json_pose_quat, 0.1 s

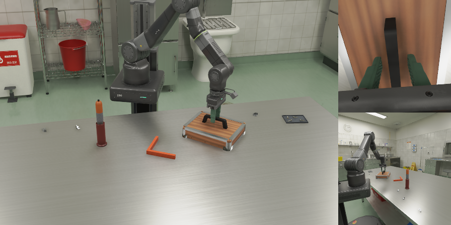R 382 447 91, 0 0 -100, 92 -39 0, 40. Base. Camera 2076 449 1005, -88 -11 -47, -14 99 1
{"arm": {"position": [0.382, 0.447, 0.091], "rotation": [0.001, 0.832, 0.554, 0.001], "gripper": 0.040}, "base": [0.000, 0.000, 0.000]}

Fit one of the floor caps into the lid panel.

{"arm": {"position": [0.384, 0.438, 0.109], "rotation": [0.009, 0.830, 0.558, -0.006], "gripper": 0.043}}
